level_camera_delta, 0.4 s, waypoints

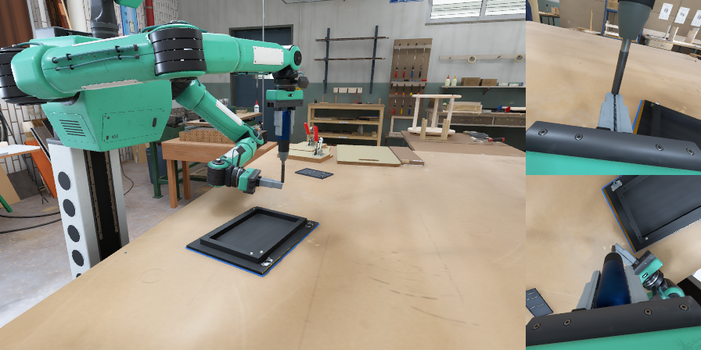R 66 134 959, 0 100 0, -78 0 -63, 35. L 53 309 963, 97 13 -20, -20 0 -98, 1. Base. Camera 391, 0 28 96, 100 0 0

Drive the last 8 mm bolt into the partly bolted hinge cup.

R499501500501500500466 L500500500500500500511 B500500500
